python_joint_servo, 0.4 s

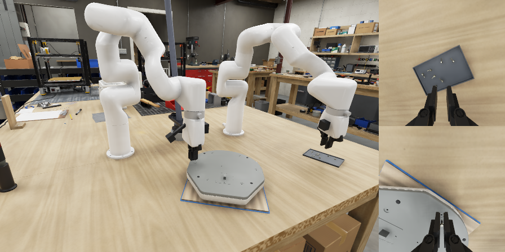R joints 23 -4 15 147 2 37 127, 355 -95 90, 0 0 -100, -100 0 0, 6. L joints 23 19 -41 123 0 47 64, 504 493 92, -13 18 -97, 98 -16 -16, 17. Camera 979 -419 456, -84 41 -34, 43 90 2
right.servo_j([0.407, -0.066, 0.267, 2.560, 0.030, 0.648, 2.222])
right.gripper.move(0.006)
left.servo_j([0.409, 0.327, -0.708, 2.143, -0.003, 0.818, 1.123])
left.gripper.move(0.017)

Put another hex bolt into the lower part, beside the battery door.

right.gripper.move(0.004)
left.servo_j([0.436, 0.420, -0.764, 2.070, 0.004, 0.853, 1.391])
